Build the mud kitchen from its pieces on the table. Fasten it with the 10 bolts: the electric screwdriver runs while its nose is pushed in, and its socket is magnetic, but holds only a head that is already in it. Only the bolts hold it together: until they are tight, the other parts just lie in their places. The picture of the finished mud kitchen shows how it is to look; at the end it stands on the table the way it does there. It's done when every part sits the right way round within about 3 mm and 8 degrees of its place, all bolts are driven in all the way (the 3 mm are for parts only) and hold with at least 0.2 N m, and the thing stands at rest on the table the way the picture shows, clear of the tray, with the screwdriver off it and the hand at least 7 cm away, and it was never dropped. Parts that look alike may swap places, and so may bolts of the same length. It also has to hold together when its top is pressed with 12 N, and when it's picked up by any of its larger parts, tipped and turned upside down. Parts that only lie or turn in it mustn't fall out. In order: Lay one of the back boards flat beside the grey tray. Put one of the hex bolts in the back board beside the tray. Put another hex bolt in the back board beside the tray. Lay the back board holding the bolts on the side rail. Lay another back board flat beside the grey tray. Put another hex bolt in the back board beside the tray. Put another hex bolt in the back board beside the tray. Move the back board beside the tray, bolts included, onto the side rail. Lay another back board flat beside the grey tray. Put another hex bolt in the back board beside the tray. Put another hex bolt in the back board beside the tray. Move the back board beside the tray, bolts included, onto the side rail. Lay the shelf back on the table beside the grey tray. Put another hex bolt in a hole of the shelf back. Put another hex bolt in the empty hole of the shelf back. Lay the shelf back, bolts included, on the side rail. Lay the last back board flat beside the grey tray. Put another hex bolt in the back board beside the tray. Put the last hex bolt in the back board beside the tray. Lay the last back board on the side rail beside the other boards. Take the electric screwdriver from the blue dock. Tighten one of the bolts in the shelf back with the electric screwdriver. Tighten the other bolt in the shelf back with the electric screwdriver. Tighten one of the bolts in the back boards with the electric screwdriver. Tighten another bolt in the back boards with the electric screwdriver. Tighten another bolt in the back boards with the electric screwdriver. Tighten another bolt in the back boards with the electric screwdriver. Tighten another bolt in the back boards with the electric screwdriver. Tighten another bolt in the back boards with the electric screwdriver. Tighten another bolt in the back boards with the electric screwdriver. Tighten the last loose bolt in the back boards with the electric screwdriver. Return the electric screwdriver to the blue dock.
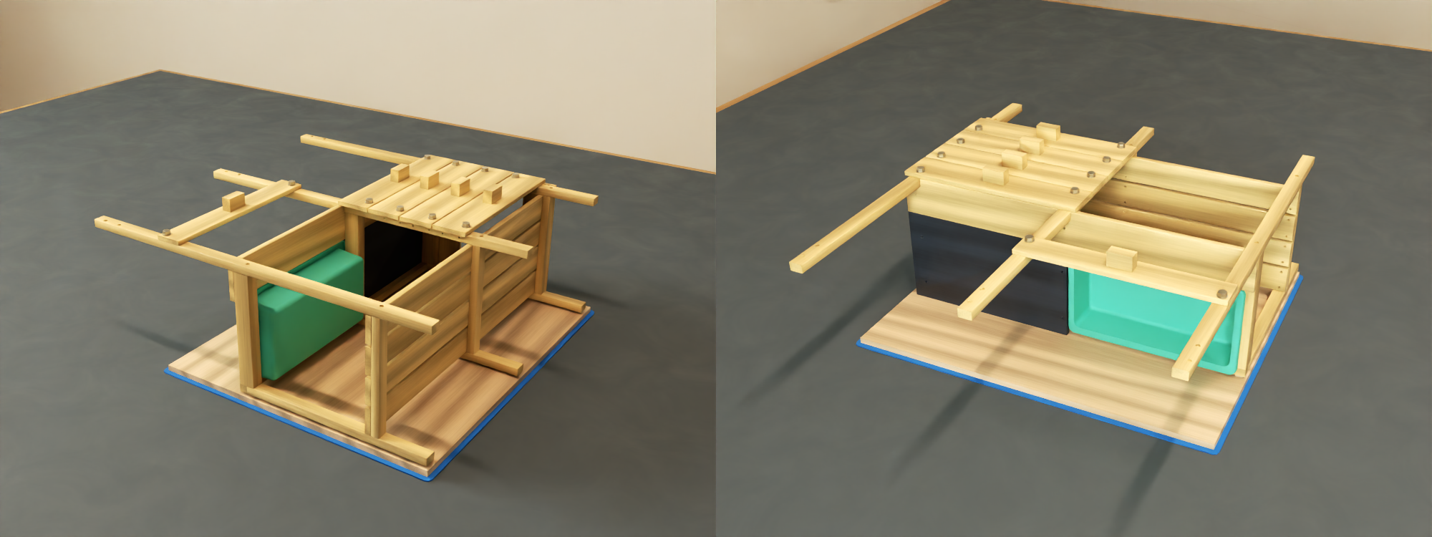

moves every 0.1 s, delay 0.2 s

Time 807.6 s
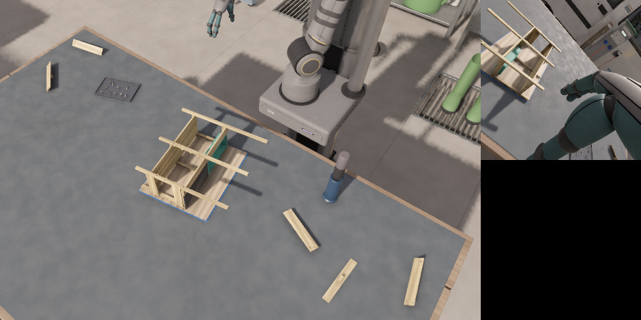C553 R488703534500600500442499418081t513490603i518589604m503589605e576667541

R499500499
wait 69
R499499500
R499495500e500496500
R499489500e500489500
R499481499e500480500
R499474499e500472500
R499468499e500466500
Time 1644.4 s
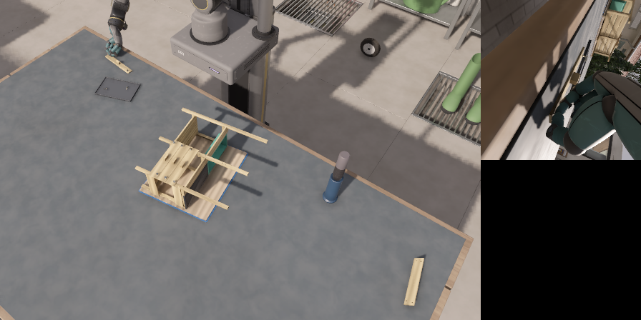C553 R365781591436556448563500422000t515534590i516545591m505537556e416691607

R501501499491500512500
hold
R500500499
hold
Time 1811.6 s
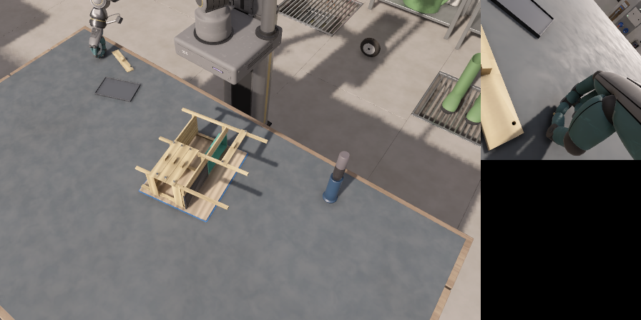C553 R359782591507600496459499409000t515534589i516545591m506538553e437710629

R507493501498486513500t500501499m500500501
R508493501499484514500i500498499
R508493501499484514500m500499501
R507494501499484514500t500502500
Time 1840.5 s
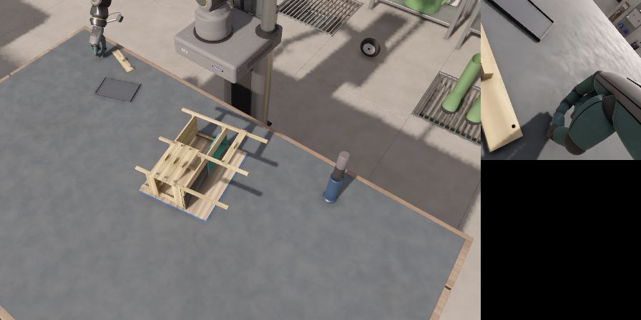C553 R360782591508600496459500409000t515535590i516545591m506537556e426687617

R500503499
hold
hold
hold
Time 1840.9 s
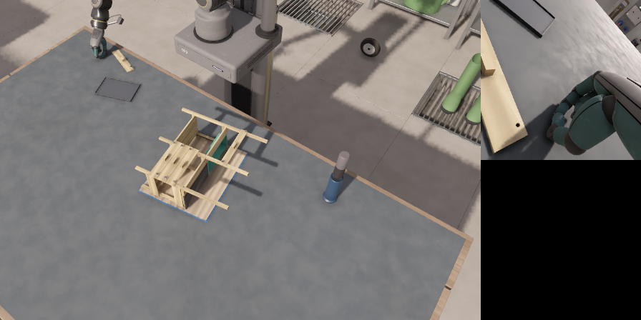C553 R360784591508600496458500409000t515534590i516545591m506537556e426688617

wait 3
Rt500501500i500499500
Rt499500500i500499500
Rt500499500i500501500
Rt500498500i500502500
Rt500497500i499503500
Rt500498500i500502500
hold
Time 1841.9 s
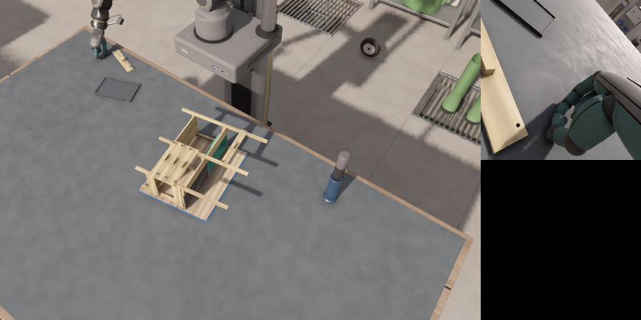C553 R360784591508600496458500409000t515533590i516545591m506537556e426688617

Rt500499500
Rt500495501i499505501
hold
Ri499505500
Rt500498500i499504500
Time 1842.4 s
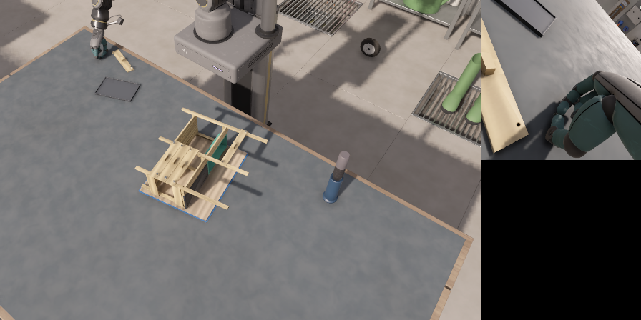C553 R360784591508600496458500409000t515532589i516547591m506537556e426688617

R500499499
R500497500i500499500
R500495500
R500494499m500500503
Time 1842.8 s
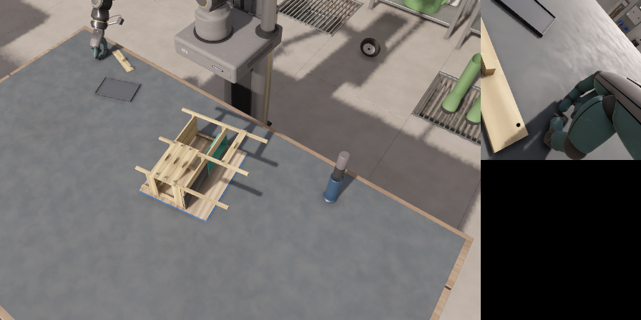C553 R360784591508600496458500409004t515528590i515552591m506537556e426688617

R494487505t500500501i500500501m500500505
R483475517
R480471521m500500503
R486481514m500500502
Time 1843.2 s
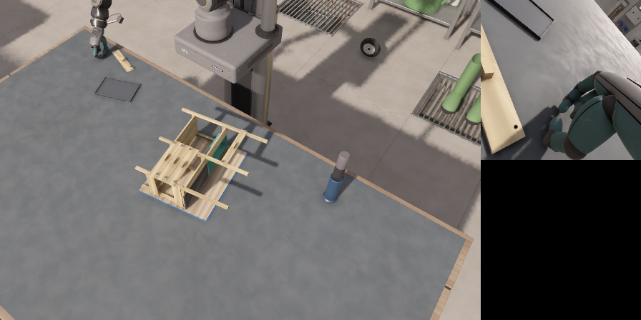C553 R360781591508600496458500409004t515527590i515551591m506537558e426687617

hold
R499499500
hold
hold
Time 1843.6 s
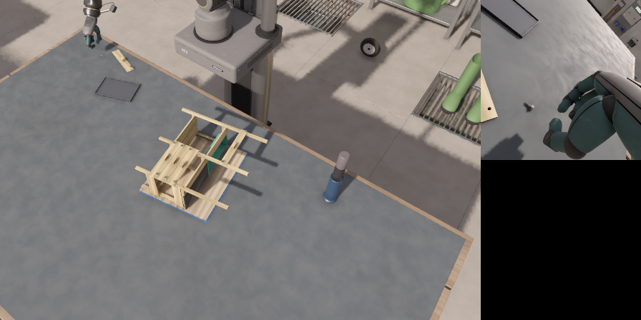C553 R354774597508600496458500409004t515527591i515552592m506537562e425686616

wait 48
R500495499
R500487499
R500475499
R500464500
R499461500
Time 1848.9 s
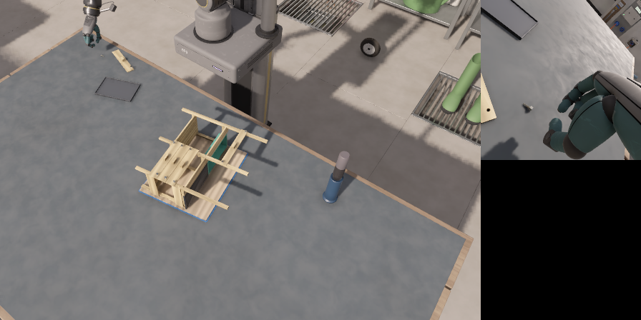C553 R354772597508600496458500409004t515527591i515552592m506537562e425685616

R500467499
R500478499
R500489499
hold
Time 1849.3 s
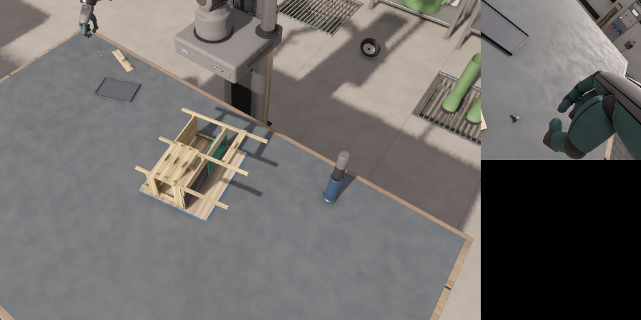C553 R354761597508600496458500409004t515527591i515552592m506537562e428677615

hold
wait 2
R500502501501501500500
R498509509505504499500
R494521523514511497500e496504498
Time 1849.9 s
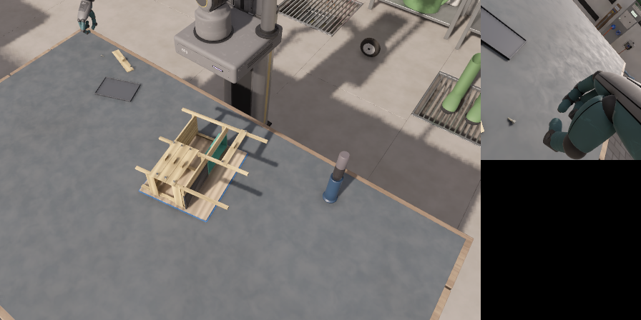C553 R354757597508600496458500409004t515527591i515552592m506537562e428676615

R488533541524519498500
R482538558532526502500e491507492
R474534570537529510500e489507489
R466522572537527519500e488508487
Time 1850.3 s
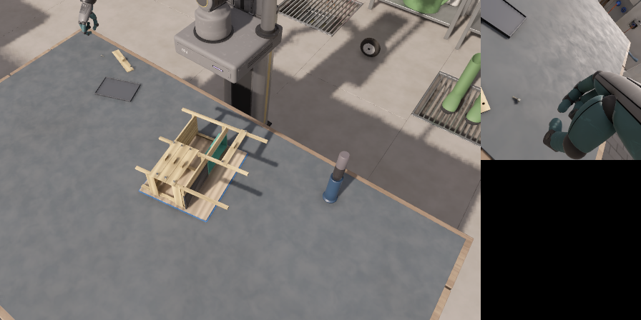C553 R352764605511599510448514416004t515527591i515552592m506537562e427677614

R458506562533520527500e487506484
R453493545525510532500
R454485523516501532500
R460484506509494527500
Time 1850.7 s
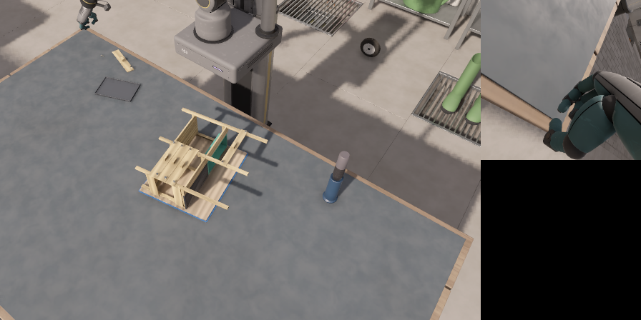C553 R341773631502587548419530449004t515527591i515552592m506537562e423680609

R471486495504492520500e492503488
R482491493502493513500
R491495492500495507500
hold
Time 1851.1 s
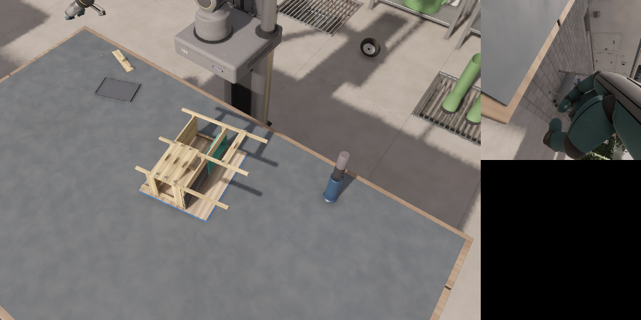C553 R325767636473576559414508450004t515527591i515552592m506537562e420682605

hold
hold
hold
hold
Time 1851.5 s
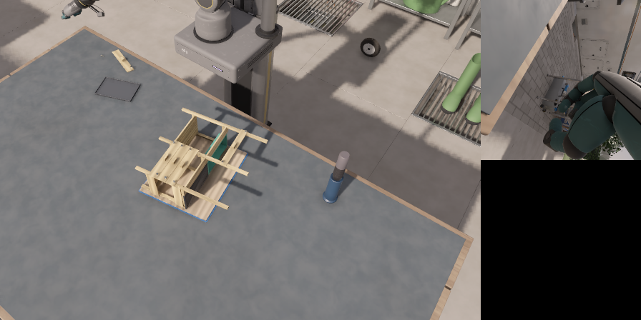C553 R323766634466574558416503446004t515527591i515552592m506537562e419682603

R499499498500499501500
R495498494499496503500e499502499
R489496485497491506500e497503496
R486496472494484508500e495505491
R490498456489477507500e493506486
R502505441484470500500e492507483
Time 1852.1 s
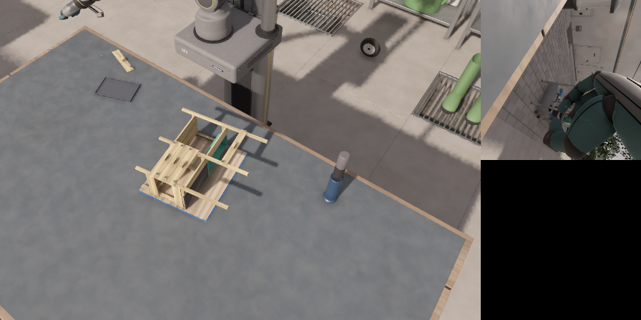C553 R320765631458574553420497441004t515527591i515552592m506537562e418683602

R521513433480467488500e492507482
R542520433479466475500
R561523444481470463500e492507481
R571520460486476457500
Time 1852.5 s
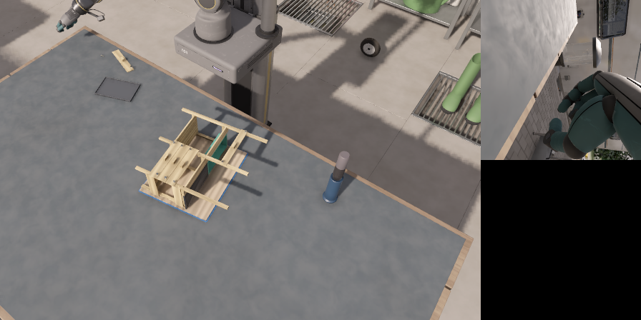C553 R320767612446580525442486420004t515527591i515552592m506537562e416685596

R569513476492483457500
R555506489497490464500
R535502496499495476500
R517500499
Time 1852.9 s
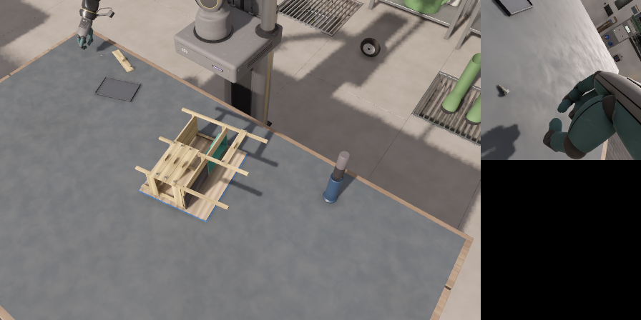C553 R348775595493600496466494406004t515527591i515552592m506537562e414686590

R505500500500499496500
hold
hold
hold
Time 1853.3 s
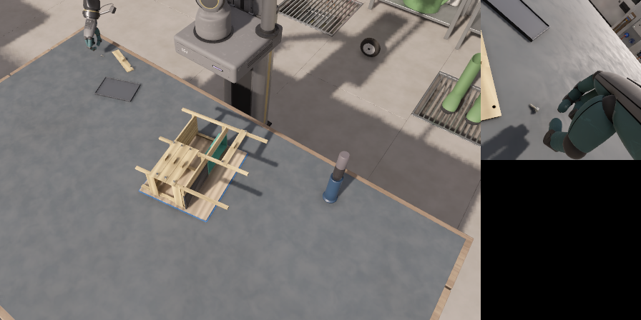C553 R355776595509600497468500405004t515527591i515552592m506537562e413687588

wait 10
R500501499
R501502498
R503505496
R506508494
R506508493
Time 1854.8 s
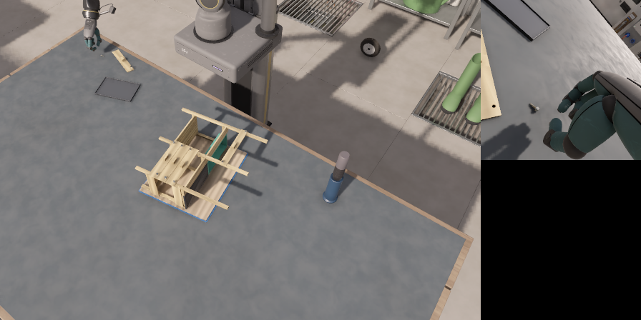C553 R355776595509600497468500405004t515527591i515552592m506537562e413688588

R505507494
R503504496
hold
hold
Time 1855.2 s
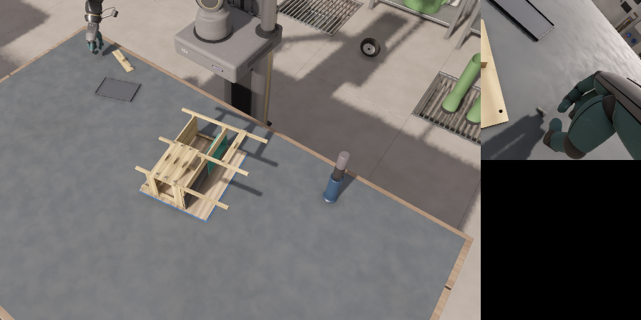C553 R357779593509600497468500405004t515527591i515552592m506537562e413687587

hold
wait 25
R501501499
R503503497
R505504496
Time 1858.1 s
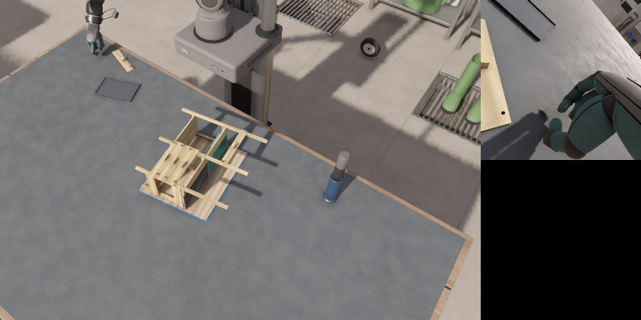C553 R357780593509600497468500405004t515527591i515552592m506537562e413687586

R506505495
R505506496
R503506497
R501506498
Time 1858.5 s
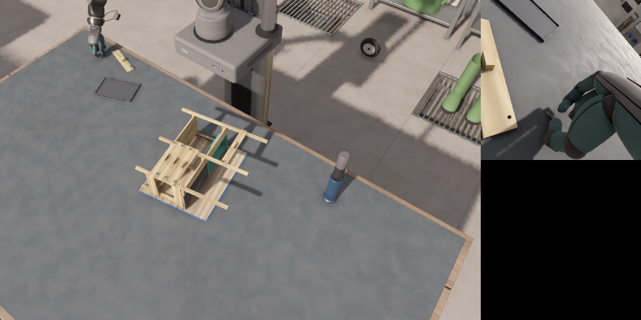C553 R359781591509600497468500405004t515527591i515552592m506537562e413687586

R500504499
R499503500
R500503500
hold
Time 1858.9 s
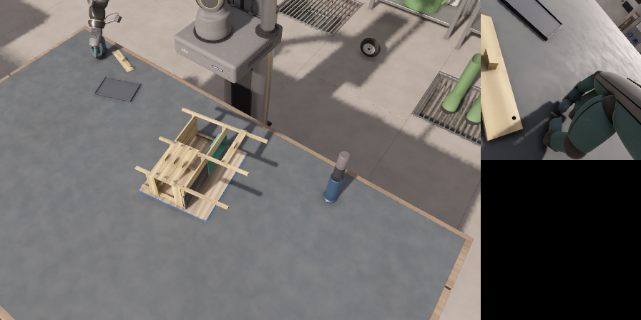C553 R359783591509600497468500405004t515527591i515552592m506537562e413687586

Rt500499500
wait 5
R500502500
hold
hold
hold
hold
Ri499500501
Rt500499501
hold
Rt500503499i500498499
Rt501505498i501495498m500500497
Rt501506498i501494498
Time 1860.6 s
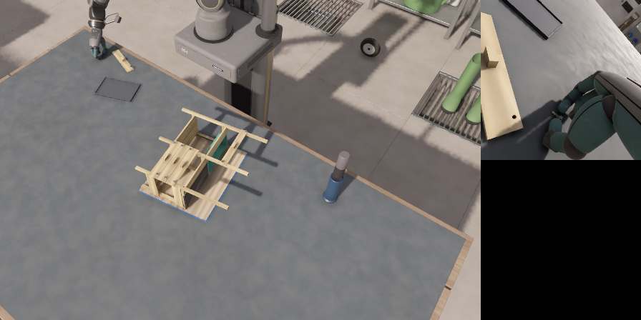C553 R359784591509600497468499405005t515527590i515551591m506537562e413688586

hold
Rt500503499i500497499m500500497
Rt500503499i500498499
R500500499i500497499m500500497
